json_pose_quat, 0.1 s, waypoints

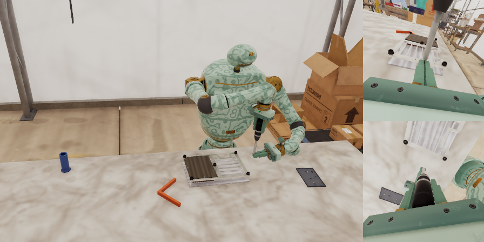R 469 25 241, 0 -1 -100, -82 -57 0, 34. L 469 34 79, 3 -99 -14, -100 -3 0, 2. Base. Camera 1696 -625 1013, -86 17 -49, 17 98 4
{"right": {"position": [0.469, 0.025, 0.241], "rotation": [0.004, 0.886, -0.463, 0.003], "gripper": 0.034}, "left": {"position": [0.469, 0.034, 0.079], "rotation": [0.456, 0.543, -0.526, 0.469], "gripper": 0.002}, "base": [0.000, 0.000, 0.000]}

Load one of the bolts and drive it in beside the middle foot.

{"right": {"rotation": [0.003, 0.885, -0.466, 0.000], "gripper": 0.000}, "left": {"position": [0.469, 0.033, 0.079], "rotation": [0.455, 0.548, -0.526, 0.464], "gripper": 0.000}}
